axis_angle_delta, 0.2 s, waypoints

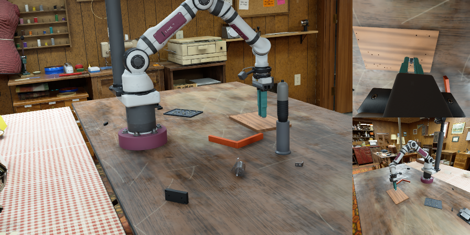R 456 -31 50, 1 2 -100, -4 -100 -2, 14. Camera -315 -1402 450, 29 92 -25, 95 -32 -7

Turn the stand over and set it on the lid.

position: -0.6 -1.9 -1.0; rotation: -0.28 -0.05 0.96 2.1; gripper: 1.1
